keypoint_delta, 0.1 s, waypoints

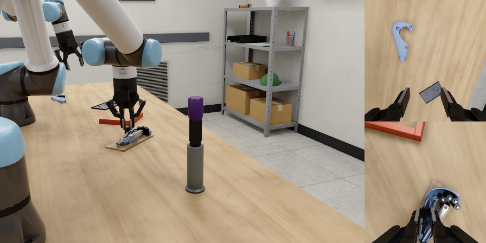R -183 343 1144, 1 100 0, 100 -1 0, 18. L -496 219 1660, 21 97 7, 79 -21 57, 59. Camera 1163, 0 29 96, 100 0 0

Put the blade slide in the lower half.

R500500500507500500492500500 L438525546457517498466493482
